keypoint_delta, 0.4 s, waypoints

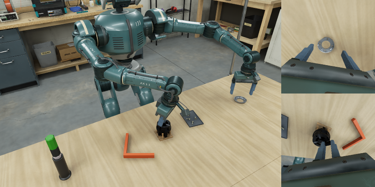R 66 618 687, -21 97 13, -53 0 -85, 18. L 531 660 953, -2 100 -1, -99 -2 12, 92. Base. Camera 721, -3 56 83, 100 5 0

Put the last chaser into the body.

R500499500495501492505501507 L507525501497500501506499500 B500500500
